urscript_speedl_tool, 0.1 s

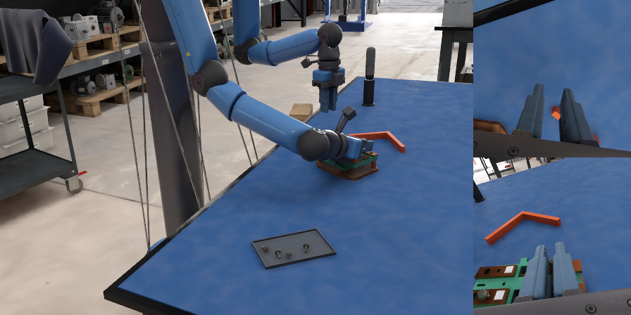R 319 489 1191, 72 29 63, 65 1 -76, 11. L 264 462 1455, 0 100 0, 82 1 57, 22. Base. Camera 559, -2 39 92, 100 6 0

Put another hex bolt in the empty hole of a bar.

speedl(in_tool([0.000, 0.000, 0.000, 0.00, 0.00, 0.00]), a=5) # right
rq_move(188) # right
speedl(in_tool([0.000, 0.000, 0.000, 0.00, 0.00, 0.00]), a=5) # left
rq_move(194) # left
set_base([0.000, 0.000, 0.00])
